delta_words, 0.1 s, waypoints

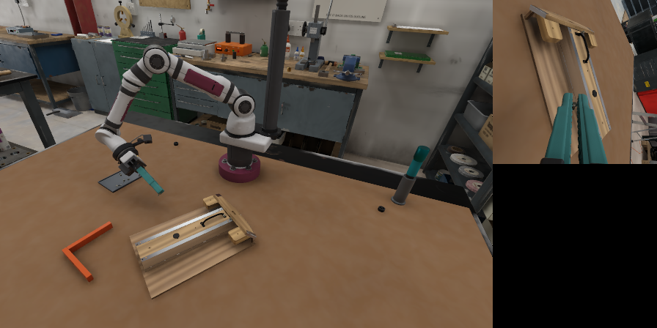R -245 494 592, 72 49 -49, 3 -73 -68, 6. Camera 599, 2 55 83, 100 -4 0

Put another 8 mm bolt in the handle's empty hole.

R right 47 up 2 near 27 tipaway 11 cw 14 tipright 19 close 2
